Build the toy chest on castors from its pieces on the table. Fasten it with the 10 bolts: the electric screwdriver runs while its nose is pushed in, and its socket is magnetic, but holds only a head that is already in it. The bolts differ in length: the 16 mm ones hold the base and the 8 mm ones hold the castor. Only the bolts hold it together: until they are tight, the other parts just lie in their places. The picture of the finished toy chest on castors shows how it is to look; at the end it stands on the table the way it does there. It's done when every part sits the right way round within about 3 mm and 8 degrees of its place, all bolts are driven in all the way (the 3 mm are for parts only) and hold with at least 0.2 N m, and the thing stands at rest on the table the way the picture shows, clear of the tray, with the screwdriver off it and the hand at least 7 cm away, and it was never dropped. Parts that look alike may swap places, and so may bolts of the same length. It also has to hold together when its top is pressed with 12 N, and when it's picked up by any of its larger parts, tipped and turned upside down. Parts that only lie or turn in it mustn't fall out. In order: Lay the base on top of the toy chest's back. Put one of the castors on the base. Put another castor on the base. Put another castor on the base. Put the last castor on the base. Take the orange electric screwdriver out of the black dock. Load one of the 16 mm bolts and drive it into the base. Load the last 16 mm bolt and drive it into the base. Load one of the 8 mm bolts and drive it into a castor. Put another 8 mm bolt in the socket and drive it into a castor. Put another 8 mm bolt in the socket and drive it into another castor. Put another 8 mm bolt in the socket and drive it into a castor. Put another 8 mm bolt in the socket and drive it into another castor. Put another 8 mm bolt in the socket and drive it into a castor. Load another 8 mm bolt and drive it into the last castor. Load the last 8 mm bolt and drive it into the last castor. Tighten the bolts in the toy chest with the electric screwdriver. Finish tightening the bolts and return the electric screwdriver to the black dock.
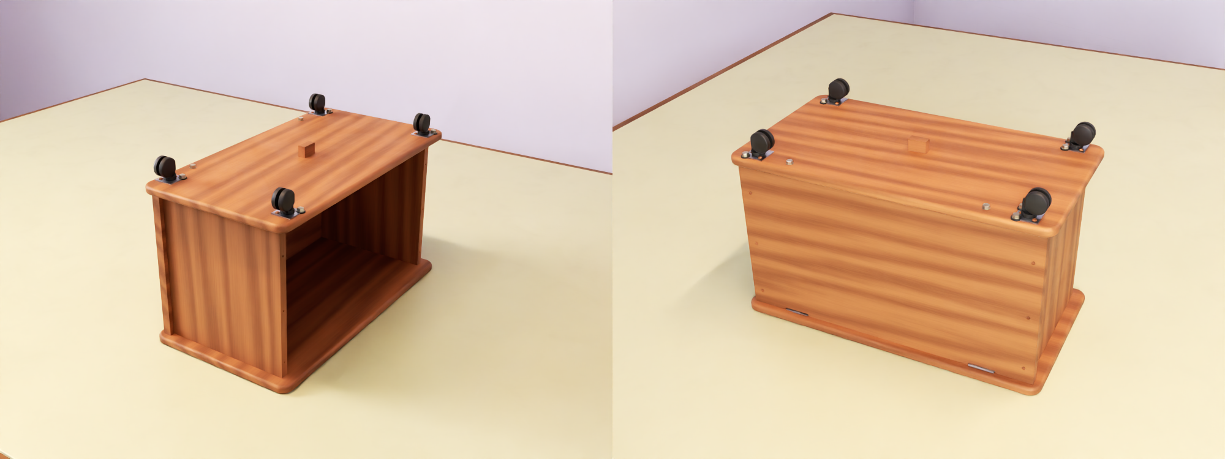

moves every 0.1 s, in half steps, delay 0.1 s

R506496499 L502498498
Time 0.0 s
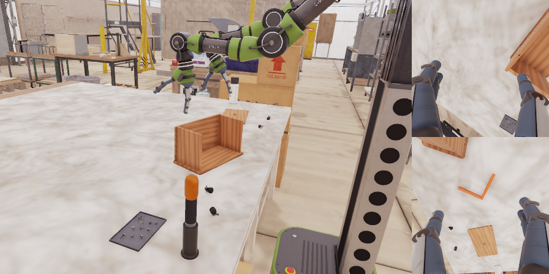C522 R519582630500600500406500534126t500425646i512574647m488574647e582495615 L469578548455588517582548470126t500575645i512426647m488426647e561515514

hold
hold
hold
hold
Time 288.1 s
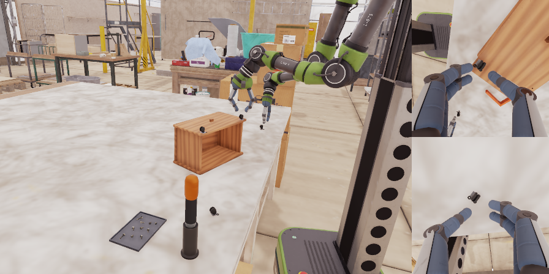C522 R595632666500600500538500592029t500476646i512522647m488523647e643540616 L545589569505600493401506516026t500522645i512479646m488479647e621538508

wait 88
R502498498500498500500
R500496498500490502500
R500496500502480502500
R498494500502458502500
R498492500504438503500
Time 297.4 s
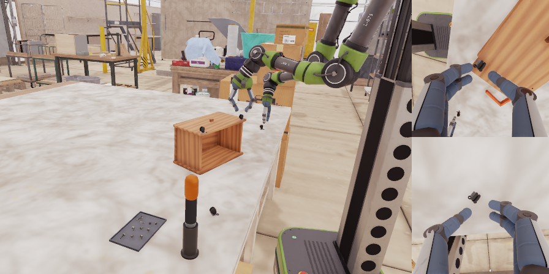C522 R595631667500600500534500594029t500476646i512522647m488523647e643540616 L545589569505600493401506516026t500522645i512479646m488479647e621538508

R496490497505420505500
R496490497511412508500
R497488495515408509500
R497488495518406510500
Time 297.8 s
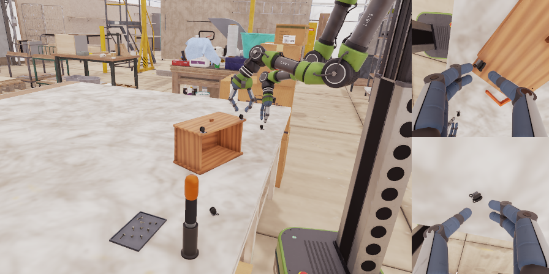C522 R594630667496600503493497600029t500476646i512522647m488523647e640540618 L545589569505600493401506516026t500522645i512479646m488479647e621538508

R494488497517404509500
R494488499515404507500
R494488501510404502500
R495488503505404497500
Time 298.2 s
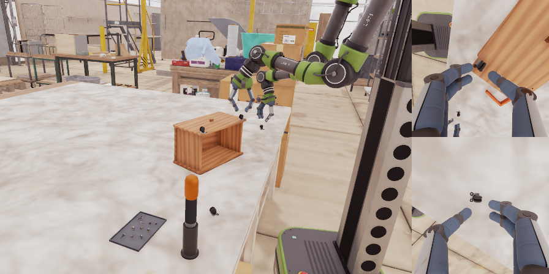C522 R593629667487599508441486580029t500476646i512522647m488523647e641540614 L545589569505600493401506516026t500522645i512479646m488479647e621538508

R496488501498402491500
R496492501494406489500
R498508500494426491500
R498524502495452493500
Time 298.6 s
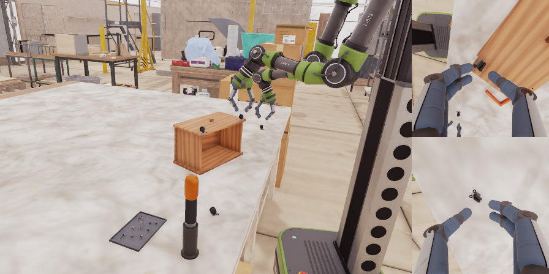C522 R592627667488599501407488535029t500476646i512522647m488523647e639540614 L545589569505600493401506516026t500522645i512479646m488479647e621538508

R502530500497476495500
R502524500
R502514500
hold
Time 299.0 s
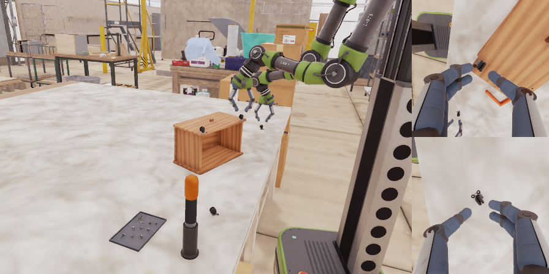C522 R592631668492600496401492514029t500476646i512522647m488523647e635539617 L545589569505600493401506516026t500522645i512479646m488479647e621538508

hold
hold
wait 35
R501504496t500501500i500499500m500499500
R499514496502500500500
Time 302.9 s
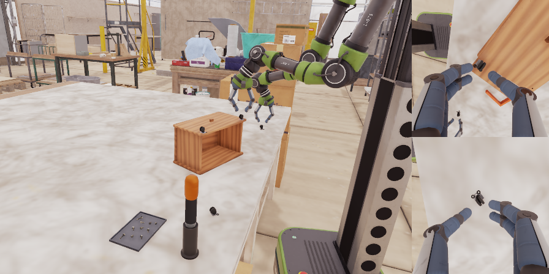C522 R592632668492600496401492514029t500476646i512522647m488523647e634539617 L545589569505600493401506516026t500522645i512479646m488479647e621538508

R497528493t500503499i500498500m500498500
R497538495t500501500i500499500m500499500
R499540496502500502500
R501530496
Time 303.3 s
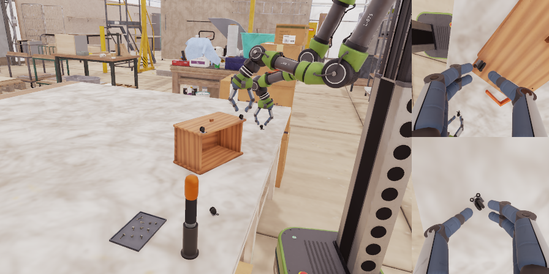C522 R591638667492600496401492514026t500478646i512521647m488521647e633538619 L545589569505600493401506516026t500522645i512479646m488479647e621538508

R501518496
hold
hold
hold
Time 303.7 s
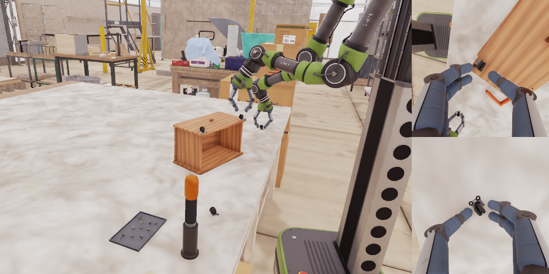C522 R591641667491600497401491514026t500478646i512521647m488521647e631537620 L545589569505600493401506516026t500522645i512479646m488479647e621538508

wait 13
Rt500503500i500498500m500498500
Rt500505500i500495500m500495500
R502498500500500498500t500506500
Rt500506500i500495500m500495500
Rt500506500i500495500m500495500
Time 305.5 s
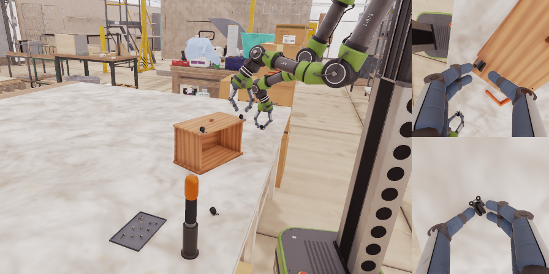C522 R591641667491600497401492514017t500483646i512517647m488517647e631537621 L545589569505600493401506516026t500522645i512479646m488479647e621538508

R500498498t500506500i500495500m500495500
Rt500506500i500495500m500495500
Rt500506500i500495500m500495500
Rt500501500i500500499m500495500
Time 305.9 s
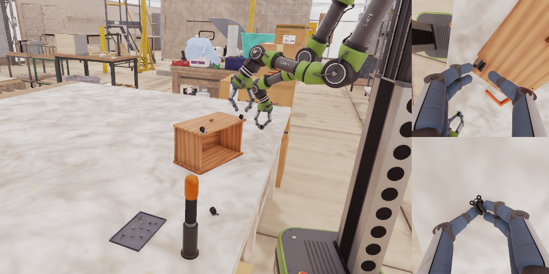C522 R591641667492600497401492514006t500489646i512513647m488511647e630537621 L545589569505600493401506516026t500522645i512479646m488479647e621538508

Rt500500499i500500499m500495500
Rm500495500
R502496498t500506498i500495499m500499499
R502492498t500509497i500493498m500499498
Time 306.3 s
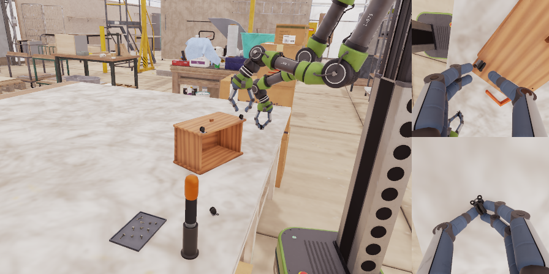C522 R591641667492600497401492514004t500489646i512514647m488506647e630537621 L545589569505600493401506516026t500522645i512479646m488479647e621538508

R503486496t500508498
R503482496t500506498m500499499
R503474496t500505498
R500468498
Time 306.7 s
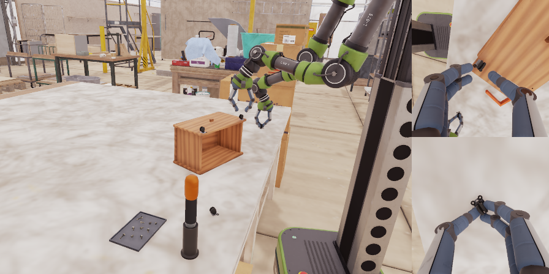C522 R591639667492600497401492514001t500492646i512514647m488506645e631537620 L545589569505600493401506516026t500522645i512479646m488479647e621538508

R500462498
R500462498
R500470498
hold
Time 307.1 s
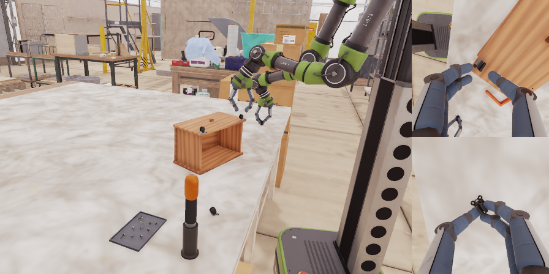C522 R591633667492600497401492514001t500492646i512514647m488506645e634538617 L545589569505600493401506516026t500522645i512479646m488479647e621538508

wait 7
Rt500504498
hold
hold
Ri500492497
hold
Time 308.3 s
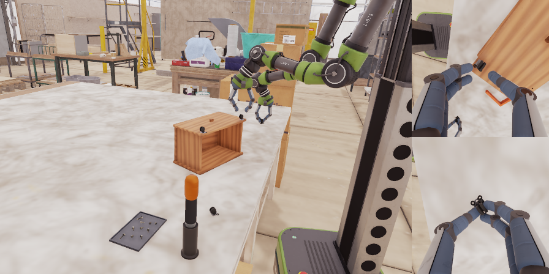C522 R591632667492600497401492514001t500492645i512514647m488506645e635539617 L545589569505600493401506516026t500522645i512479646m488479647e621538508

hold
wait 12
Rt500504499
hold
hold
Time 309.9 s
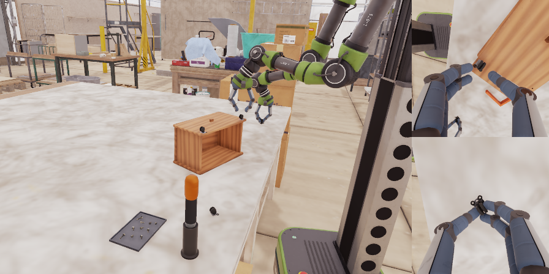C522 R591632667492600497401492514001t500491646i512513647m488506645e635539617 L545589569505600493401506516026t500522645i512479646m488479647e621538508

Ri500492497
Rt500505498
hold
hold
